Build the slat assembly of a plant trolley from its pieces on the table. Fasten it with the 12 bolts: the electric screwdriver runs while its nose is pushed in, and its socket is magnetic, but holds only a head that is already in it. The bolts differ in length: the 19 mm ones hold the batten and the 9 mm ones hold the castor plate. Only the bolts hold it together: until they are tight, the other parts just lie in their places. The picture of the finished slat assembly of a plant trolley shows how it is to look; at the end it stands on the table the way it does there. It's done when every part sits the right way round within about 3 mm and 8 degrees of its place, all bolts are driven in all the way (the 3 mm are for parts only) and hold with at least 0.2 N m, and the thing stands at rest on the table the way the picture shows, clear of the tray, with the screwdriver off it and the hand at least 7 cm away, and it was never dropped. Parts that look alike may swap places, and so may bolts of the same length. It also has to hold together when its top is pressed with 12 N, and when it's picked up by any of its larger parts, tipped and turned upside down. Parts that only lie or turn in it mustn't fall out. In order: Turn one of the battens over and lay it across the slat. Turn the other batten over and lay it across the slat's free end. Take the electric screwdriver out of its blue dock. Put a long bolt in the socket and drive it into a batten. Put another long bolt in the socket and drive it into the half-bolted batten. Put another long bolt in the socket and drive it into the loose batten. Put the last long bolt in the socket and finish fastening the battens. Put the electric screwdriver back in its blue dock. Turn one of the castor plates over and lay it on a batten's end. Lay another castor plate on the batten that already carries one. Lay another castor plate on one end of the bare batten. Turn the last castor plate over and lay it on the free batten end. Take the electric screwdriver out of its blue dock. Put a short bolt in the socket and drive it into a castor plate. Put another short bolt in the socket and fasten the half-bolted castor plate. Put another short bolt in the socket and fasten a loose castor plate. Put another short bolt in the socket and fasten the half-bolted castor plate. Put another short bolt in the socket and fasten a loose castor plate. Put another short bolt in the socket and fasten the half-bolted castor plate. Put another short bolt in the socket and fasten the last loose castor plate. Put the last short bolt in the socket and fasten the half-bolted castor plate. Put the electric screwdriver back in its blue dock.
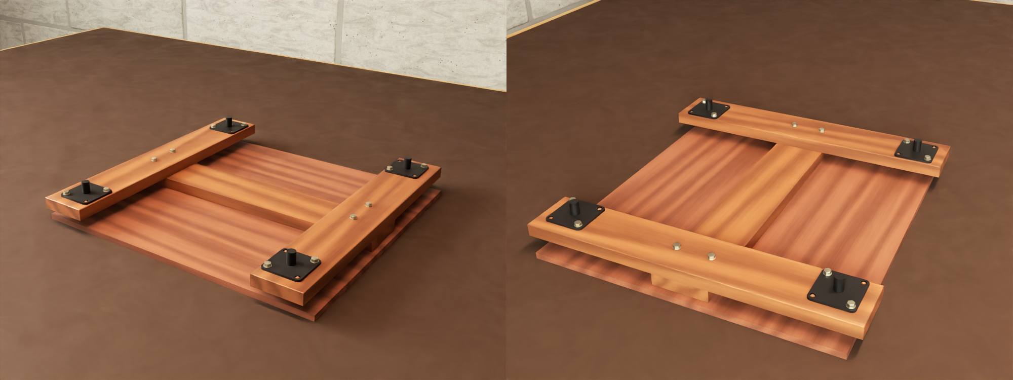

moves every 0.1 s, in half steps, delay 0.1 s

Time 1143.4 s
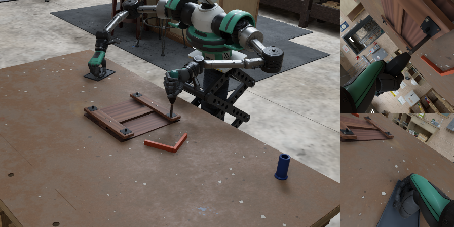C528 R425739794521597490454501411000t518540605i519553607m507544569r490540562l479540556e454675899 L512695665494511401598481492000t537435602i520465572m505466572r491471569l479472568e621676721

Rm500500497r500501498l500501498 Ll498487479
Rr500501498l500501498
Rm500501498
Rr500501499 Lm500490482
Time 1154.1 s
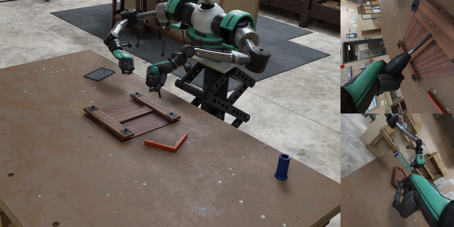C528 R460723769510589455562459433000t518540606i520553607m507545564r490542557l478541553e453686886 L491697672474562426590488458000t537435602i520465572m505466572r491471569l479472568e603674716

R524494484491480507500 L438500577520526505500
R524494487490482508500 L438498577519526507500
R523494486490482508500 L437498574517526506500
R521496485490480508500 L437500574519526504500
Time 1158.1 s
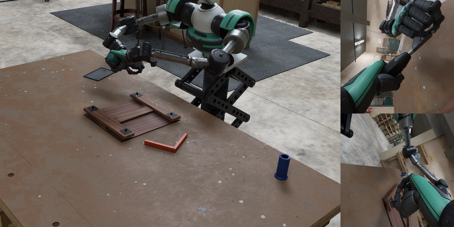C528 R471716755519580443589462476000t518540606i520553607m507545564r490542557l478541553e453690867 L441701727436575487546525415000t537435602i520465572m505466572r491471569l479472568e562684726

R497500498502504504500
R496498495503506507500 Lm500489483r498489482
R498496496503506507500
R499496497504504505500
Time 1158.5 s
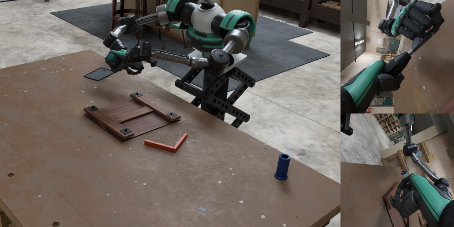C528 R470716754514582444590465472000t518540606i520553607m507545564r490542557l478541553e453689866 L441701727436575487546525415000t537435602i520465572m505466572r491471569l479472568e562684726

Lr499489482
hold
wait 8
R501498503 Lt498492495
hold
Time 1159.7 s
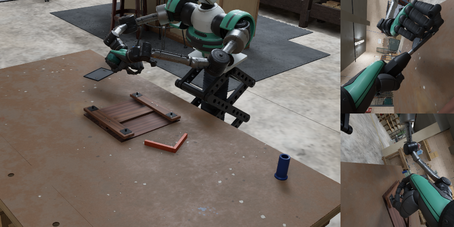C528 R469716754513583445590467471000t518540606i520553607m507545564r490542557l478541553e452688866 L441701727436575487546525415000t537435602i520465572m505466572r491471569l479472568e562684726

hold
Lm501490483l498487479
hold
hold
hold
hold
Lm500489483
hold
hold
hold
Lt497493496
Lm499490483
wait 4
Li501491479
hold
hold
Lr499489481
R501496498
R502494497
R500494496498498499500
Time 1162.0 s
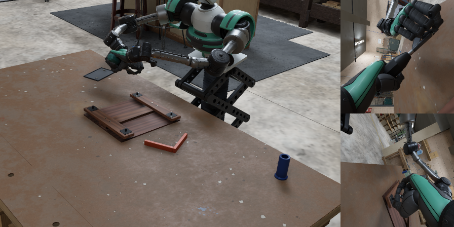C528 R469716754513583445590467471000t518540606i520553607m507545564r490542557l478541553e452688866 L441701727436575487546525415000t537435602i519465572m505466572r491471569l479472568e562684726

R498496499496496495500
R500498500500502500500 Lt497492496
R502500501505508508500e494482506 Lm500489483
hold
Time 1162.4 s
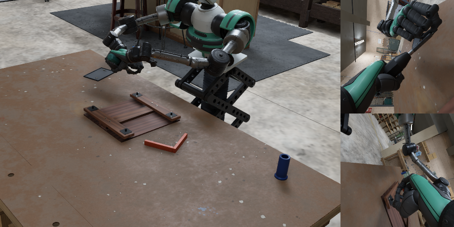C528 R469715753515582444589465472000t518540606i520553607m507545564r490542557l478541553e453688866 L441701727435575487546525415000t537435602i519465572m505466572r491471569l479472568e562684726

R500498500500500500500
R499500502498496496500
R501502503
R503502502
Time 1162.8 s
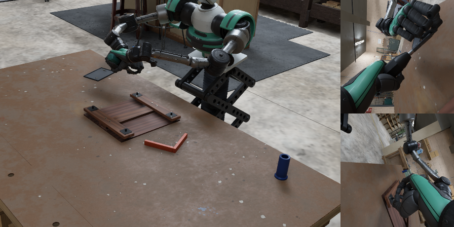C528 R469715753512583445590467470000t518540606i520553607m507545564r490542557l478541553e452687866 L441701727435575487546525415000t537435603i519465572m505466572r491471569l479472568e562684726

R507502504
R507502504 Lt497492494
R506504506
R504504505t500502499i500499500
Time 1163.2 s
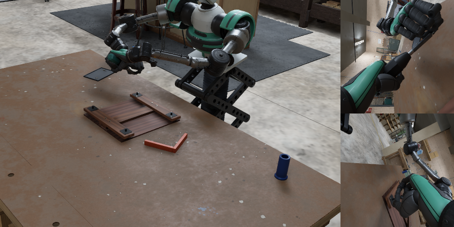C528 R470716754512583445590467470000t518541605i520551606m507545564r490542557l478541553e452687867 L442701727435575487546525415000t537435603i519465572m505466572r491471569l479472568e562684726

R502504504 Li502492479
R500498500i500498500
Lm501489483
Rt500503499
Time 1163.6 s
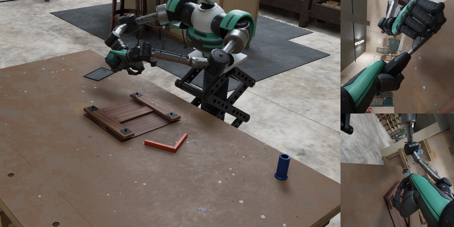C528 R470717755512583445590467470000t518541605i520551606m507545564r490542557l478541553e452688867 L441701727436575487546525415000t536434601i520465572m505466572r491471569l479472568e562684726

R502498501 Ll499487479
Ri500498499
Lt497493496
Lm500490483
Ll498487479
hold
hold
Lm499489483
hold
hold
hold
hold
Lr498489482
hold
hold
hold
hold
hold
Lm500489483
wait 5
Lr499489481 B503497500
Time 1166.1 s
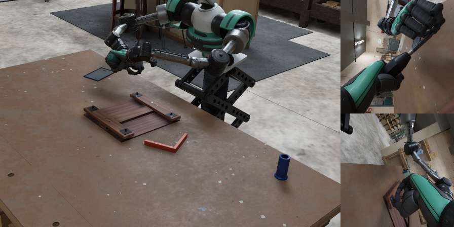C528 R470717754512583445590467470000t518541606i519551607m507545564r490542557l478541553e452687867 L441701727436575487546525415000t536435602i520465572m505466572r491471569l479472568e562684726

B509489500
B517478500
B523469500
B526465499
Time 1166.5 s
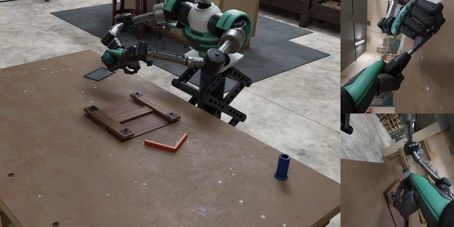C528 R463716756512583445590468470000t518541606i519551607m507545564r490542557l478541553e447687868 L435701728435575487546525415000t536435602i520465572m505466572r491471569l479472568e556684727

B526467499
Lm501489483 B522472500
B516480501
hold
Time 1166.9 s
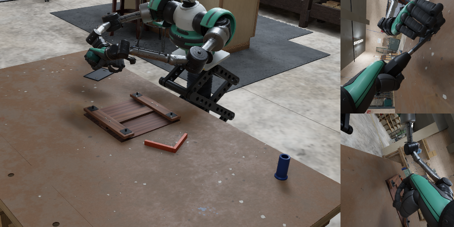C528 R446717759513583445589467470000t518541606i519551607m507545564r490542557l478541553e430687872 L417702732436576487546525415000t537435602i520465572m506466572r491471569l479472568e539684730

Ll498487479
hold
hold
Lm500490483
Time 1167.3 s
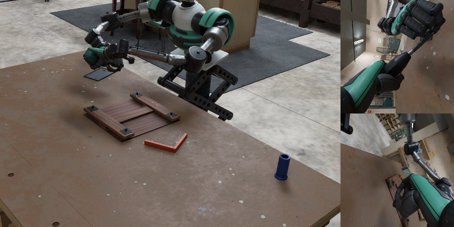C528 R446716759512583445590467470000t518541606i519551607m507545564r490542557l478541553e427687872 L417701732435575487546525415000t537435602i520465572m506466572r491471569l479472568e536683731

hold
hold
hold
Lm499489483
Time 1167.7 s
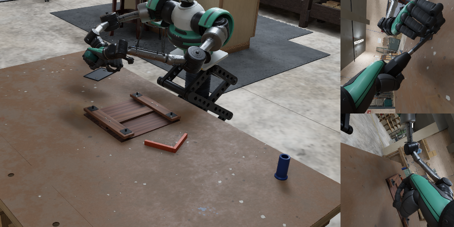C528 R445717759512583445590467470000t518541606i519551607m507545564r490542557l478541553e427688872 L416701732436575487546525415000t537435602i520465572m506466572r491471569l479472568e536684731

hold
Lt498494497
hold
hold
Lt497493496
hold
hold
hold
hold
hold
Lm500489483
hold
hold
Lt497493495
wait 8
Lt497493497
hold
hold
hold
hold
hold
hold
Lt497492495
hold
Lm501489483
hold
hold
hold
hold
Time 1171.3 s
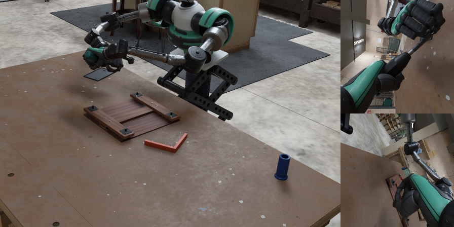C528 R445717759512583445590467470000t518541606i519551607m507545564r490542557l478541553e427687872 L416701732436575487546525415000t537435602i519465572m505466572r491471569l479472568e536684731

Lm500490483
Lt498492495i501491479
hold
hold
hold
Lt497492494m499489483
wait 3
Lt497493496r499489482
hold
Ll499487479
hold
hold
R505506510t500502499i500499500m500500502r500500501l500500501 L499488490
R511514521t500499500i500503501r500500502 L495478474498498499500t497493496
R502516532507508497500t500496500i499506501m499500505r500498506l501498505 L507472453491490499500m500490483l498487479
R490512540514520492500i499506501m499499504r500499504l500499503 L527476439483480497500
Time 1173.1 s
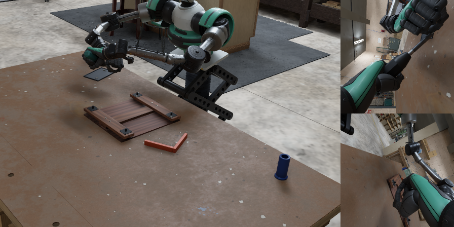C528 R446718761512583445590467470000t518541606i519551607m507545565r490542558l478541553e427688874 L416700730435575487546525415000t536434601i519465572m505466572r491471569l479472568e535682731

R481510551521530489500m500500503 L543480425478474498500
R476510560527536486500m500500502r500500502l500500502 L546482420477472500500t498493496i502491479
R471512564530538485500m500500502e500470566 L549486418477472500500e557478476
R469512563530540485500m500500502r500500502 L551484414476472497500
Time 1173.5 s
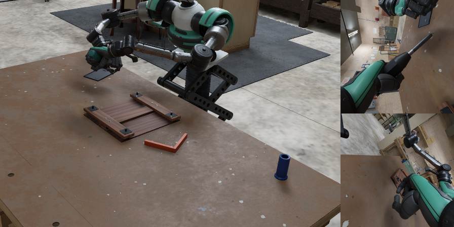C528 R442721772509589456579467449000t518537606i518557608m506544570r490541563l478540557e427686886 L423696714440572465560513421000t536435601i519465572m505466572r491471569l479472568e544679726

R469510563530540485500m500500502r500500502l501500501 L554484414476472497500
R468508565530540485500m500500502l501500501 L550486416475472499500t497493496
R464508564530540485500m500500502 L546488416475470499500
R461510565530540485500m500500502r500499501 L544490415478470498500
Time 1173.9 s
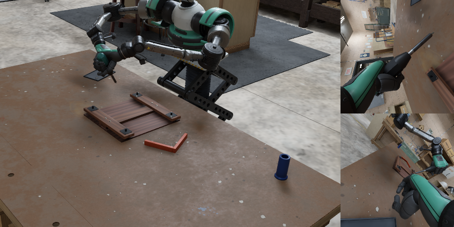C528 R436724784508595471560472425000t518537606i518558608m506544572r490541565l479539559e428680898 L432693697448565444574501432000t537435602i520465572m505466572r491471569l479472568e555675723

R461512565530540485500 L545490413477472500500e530488492
R464510564530540485500e512476538 L549490410475472499500
R465510566530540485500 L547486409475472499500m501489483
R468508565527538486500 L545480410477470500500
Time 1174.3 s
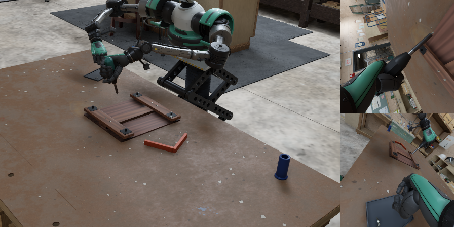C528 R427727800514599491528488405000t518537606i518558608m506544574r490540566l479539559e431675908 L444691675464551422587489452000t537435602i520465572m505466572r491471569l479472568e561673721

R474520555523530488500 L544484412478470498500
R478526536517520491500 L543486409476472497500
R488530521509510496500 L543490409475472499500
R497528510 L545496410477470500500m500489483
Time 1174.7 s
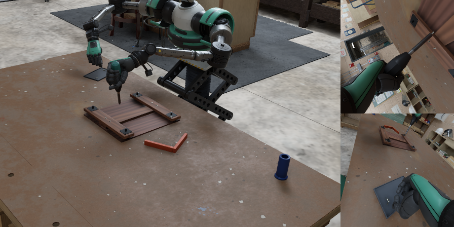C528 R421730811522597503506502400000t518537606i518558608m506544574r490540566l479539559e433673913 L454687655482536408595482474000t537435602i520465572m506466572r491471569l479472568e562673721

R500520504 L546494411477470500500
R501508503500500500500 L546490411477472500500
L540494421479474499500
L531500437482478499500m499489483
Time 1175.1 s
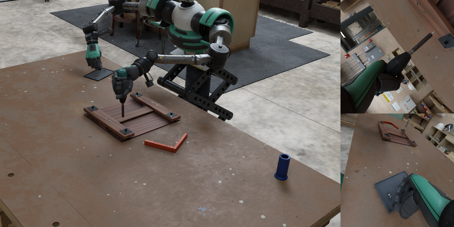C528 R421735813522597505504504400000t518537606i518558608m506544574r490540566l479539559e433674913 L463686638499521402598479495000t537435602i520465572m506466571r491471569l479472568e560675722

L518514462488486500500
L509524485
L503522499
hold
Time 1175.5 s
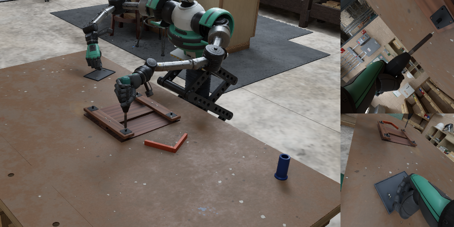C528 R421735813523597505504504400000t518537606i518558608m506544574r490540566l479539559e433674913 L469688626512510401597479510000t537435602i520465572m505466571r491471569l479472568e556678723

hold
hold
hold
hold
Lr498489481
